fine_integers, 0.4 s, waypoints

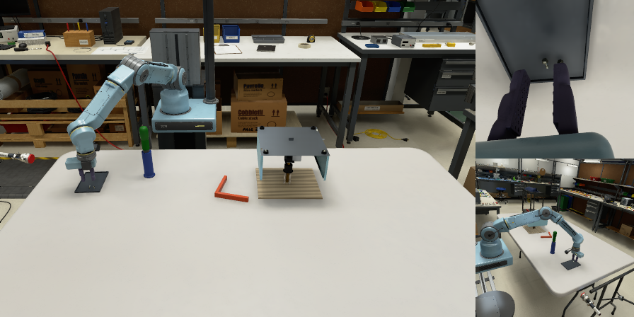R 653 -269 44, 0 0 -100, -15 99 0, 26. Base. Camera 1883 246 811, -87 4 -49, 4 100 1
65275,-26864,4406,2414,-31294,-16,2555,0,0,0

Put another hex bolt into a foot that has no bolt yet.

65223,-27203,3761,2227,-31318,-25,1855,-1,-1,0
